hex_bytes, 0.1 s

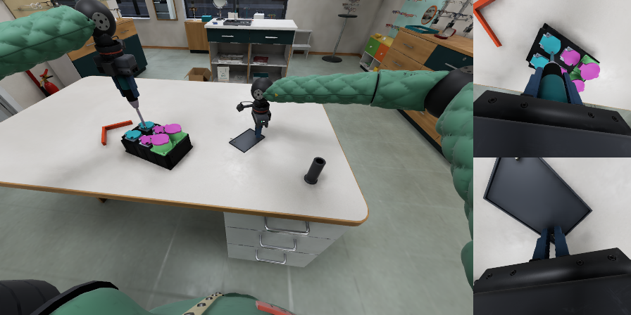R 98 501 637, 0 100 0, -14 0 99, 11. L -382 287 599, 0 100 0, 99 0 -12, 36. Base. Camera 526, 0 72 70, 100 0 0

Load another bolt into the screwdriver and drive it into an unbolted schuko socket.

800800800800800800E6B80280182C800800800BC2800800800
